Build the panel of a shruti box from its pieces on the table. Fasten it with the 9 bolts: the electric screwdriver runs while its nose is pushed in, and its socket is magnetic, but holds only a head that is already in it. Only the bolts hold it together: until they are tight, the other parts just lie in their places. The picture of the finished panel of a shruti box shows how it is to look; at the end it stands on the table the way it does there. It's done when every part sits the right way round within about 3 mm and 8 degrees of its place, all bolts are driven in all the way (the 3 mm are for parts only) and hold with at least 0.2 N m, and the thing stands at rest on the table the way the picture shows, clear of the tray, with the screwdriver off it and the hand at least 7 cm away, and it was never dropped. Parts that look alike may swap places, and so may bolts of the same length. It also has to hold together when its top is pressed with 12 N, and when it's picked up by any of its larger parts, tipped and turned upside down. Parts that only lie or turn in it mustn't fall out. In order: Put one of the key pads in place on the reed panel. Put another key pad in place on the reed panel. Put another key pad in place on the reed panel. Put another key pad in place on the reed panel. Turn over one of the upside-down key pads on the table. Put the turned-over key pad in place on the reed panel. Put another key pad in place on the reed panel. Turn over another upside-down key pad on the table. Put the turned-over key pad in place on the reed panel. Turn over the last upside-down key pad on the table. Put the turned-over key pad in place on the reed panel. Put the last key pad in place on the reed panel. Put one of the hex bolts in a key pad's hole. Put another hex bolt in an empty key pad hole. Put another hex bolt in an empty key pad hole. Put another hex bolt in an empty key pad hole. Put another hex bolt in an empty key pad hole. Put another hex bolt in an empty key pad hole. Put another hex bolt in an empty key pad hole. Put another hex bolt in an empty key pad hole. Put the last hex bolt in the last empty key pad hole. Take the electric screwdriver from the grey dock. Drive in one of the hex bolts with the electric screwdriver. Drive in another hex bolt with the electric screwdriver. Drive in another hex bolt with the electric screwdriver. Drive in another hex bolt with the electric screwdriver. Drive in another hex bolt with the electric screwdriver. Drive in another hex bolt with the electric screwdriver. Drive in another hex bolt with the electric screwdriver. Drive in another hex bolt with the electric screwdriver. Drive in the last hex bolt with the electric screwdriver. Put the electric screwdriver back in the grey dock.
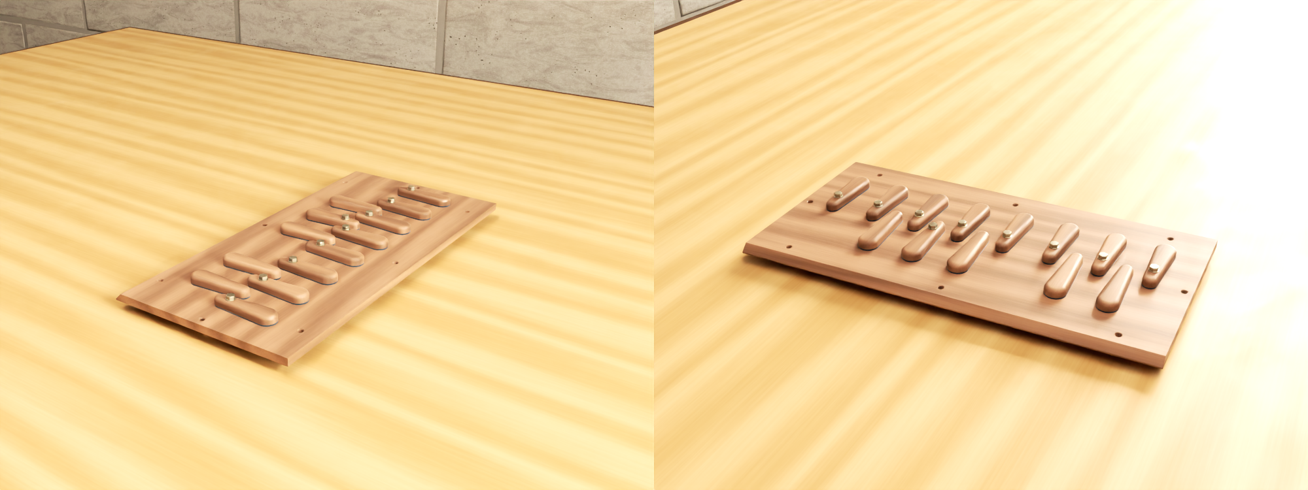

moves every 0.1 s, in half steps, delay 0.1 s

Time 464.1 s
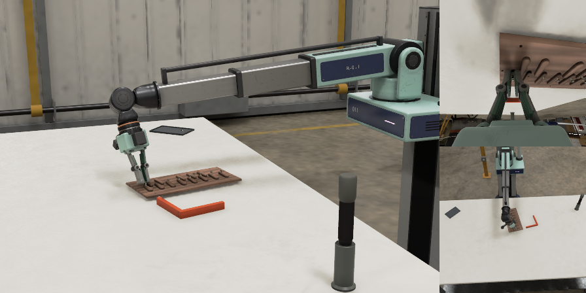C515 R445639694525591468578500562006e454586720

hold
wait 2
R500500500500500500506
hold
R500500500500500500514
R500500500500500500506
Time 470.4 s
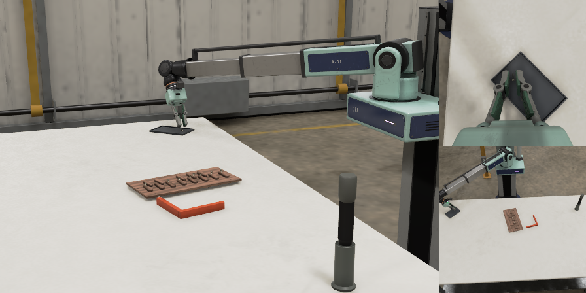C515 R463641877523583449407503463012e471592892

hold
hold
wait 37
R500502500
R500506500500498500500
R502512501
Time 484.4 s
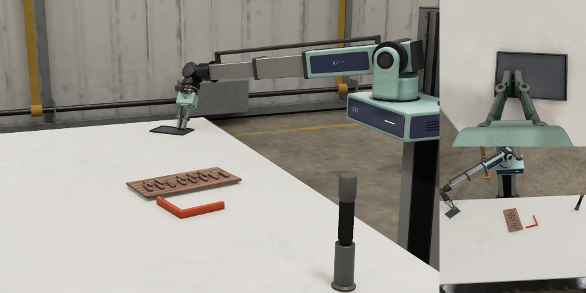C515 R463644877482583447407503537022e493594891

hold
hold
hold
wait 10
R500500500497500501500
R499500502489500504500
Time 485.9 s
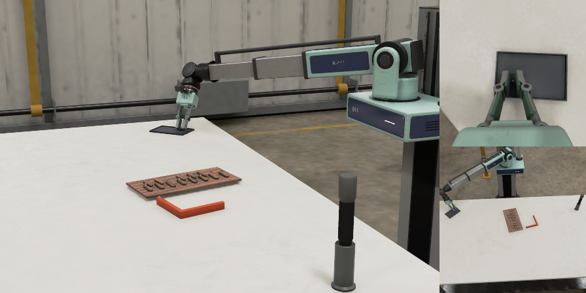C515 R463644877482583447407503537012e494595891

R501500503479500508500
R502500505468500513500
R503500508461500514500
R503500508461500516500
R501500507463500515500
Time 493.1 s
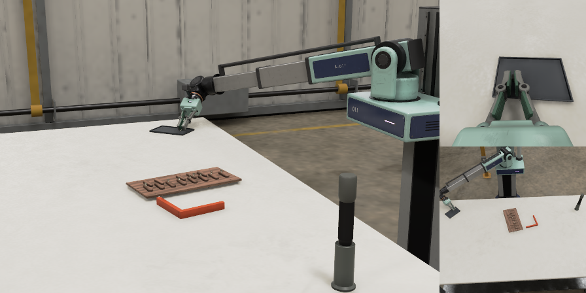C515 R464645879472554421407503536006e498608906

R499446467507494499500
R498446438512490497500
R497464405520486493500
R496482383525484491500
R496494372527482492500
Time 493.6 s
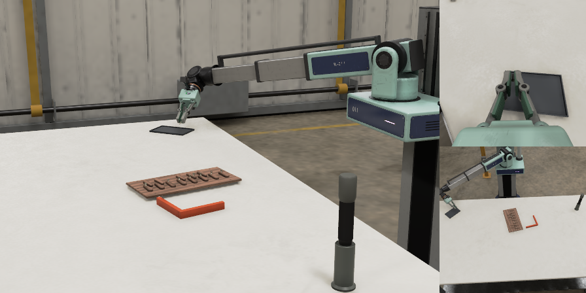C515 R464635867478562425405503530006e495596891

R498498368527482492500
R496496368528482495500
R497496366528482495500
R498498367528482495500
R498502368528482495500
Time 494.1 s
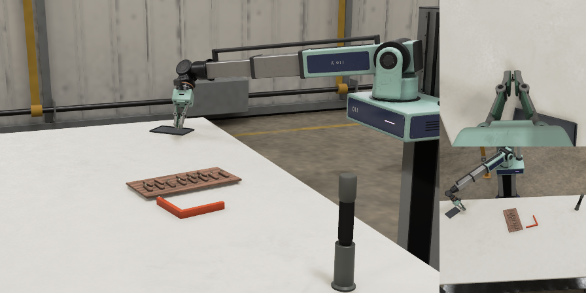C515 R463634838491577437402503517006e489587858

R499502369529482497500
R499500371529482497500
R499498369529482499500
R496498368529482499500
R496498368529482499500
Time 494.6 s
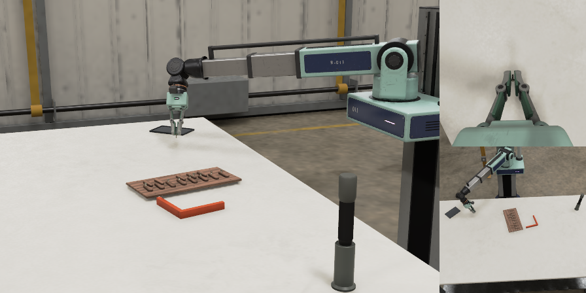C515 R462634810501590456400503504006e485581823

R496498368528482501500
R495498369528482501500
R496500368529482504500
R495500369529482504500
R496500368529482504500
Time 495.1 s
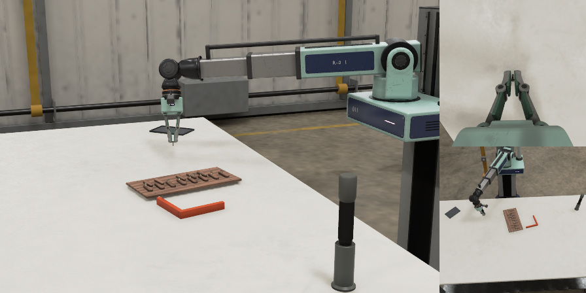C515 R461633781504597477400502491006e483577788

R495498369528482505500
R495496369528482506500
R496496368528480505500
R496496368527482507500
R496496368527482507500
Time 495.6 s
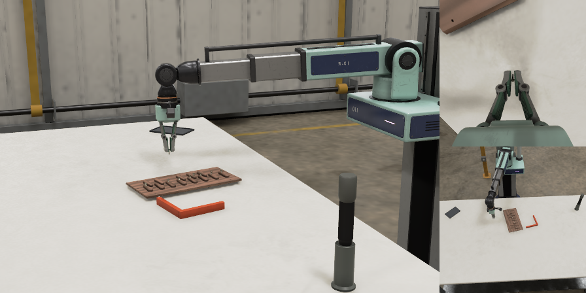C515 R459632752502600499403502477006e483576753

R495496369527482509500
R495496369527482509500
R495498369526482511500
R493498369528482512500
R493498369528480512500
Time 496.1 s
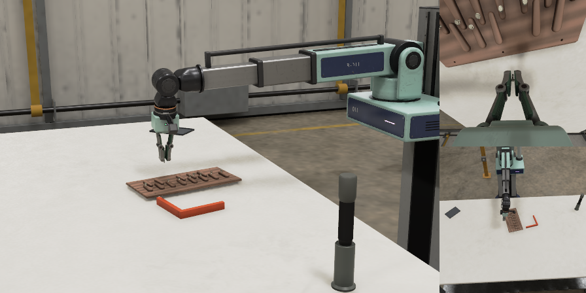C515 R458632723494598519406501465006e486576718

R492498371526482511500
R497502381523484512500
R496516407518486510500
R499528436512490507500
R498532469
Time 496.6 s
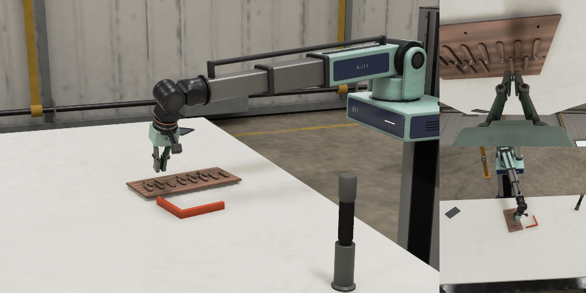C515 R457632698483592535411501454006e489581690

R499524487
R499512497
hold
R500502500
hold
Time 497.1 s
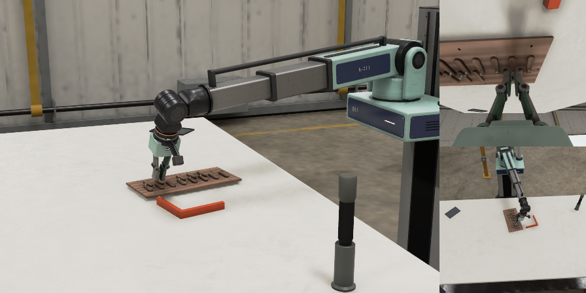C515 R457636695481591536412501452006e489583688

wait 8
R501506498
R502510496
R502510496
R502508496
R501506498
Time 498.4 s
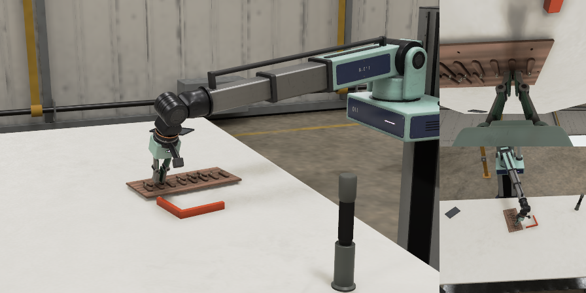C515 R457638695481591536412501452006e489585688

hold
R498504499
R498504499
hold
R500502500
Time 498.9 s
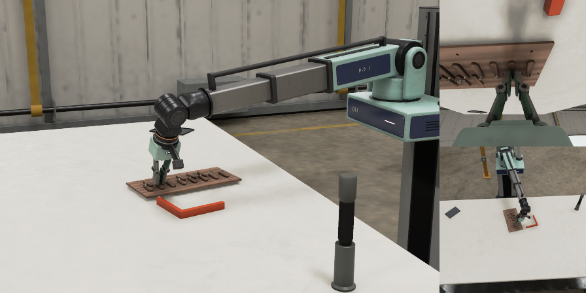C515 R457639694482591536412501452006e489586687

hold
hold
hold
hold
hold
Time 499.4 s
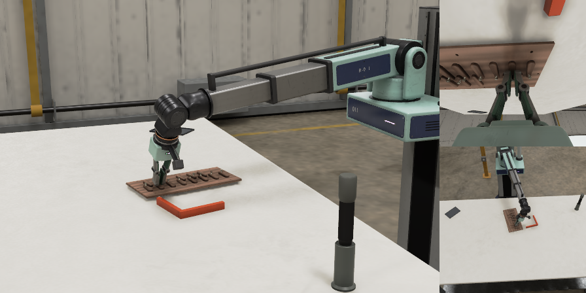C515 R457639694481591536412501452006e489586687

hold
R500500500500500500506
hold
R500500500500500500514
R500500500500500500506
hold
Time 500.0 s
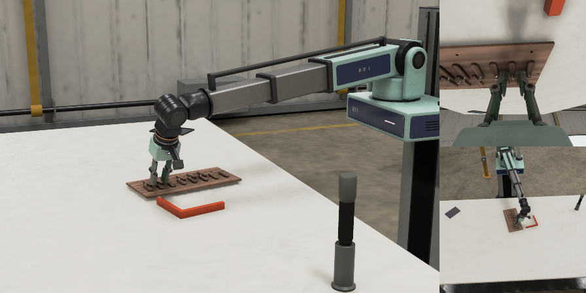C515 R457639694481591536412501452021e489586687

hold
hold
hold
hold
hold
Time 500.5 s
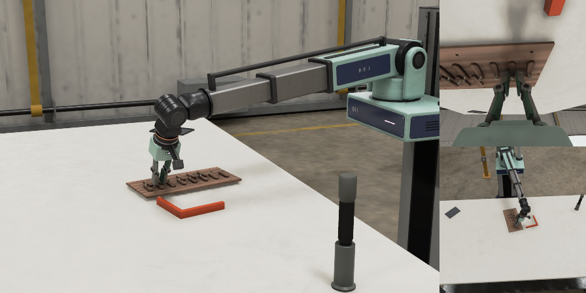C515 R457639694481591536412501452012e489586687

hold
hold
hold
hold
hold
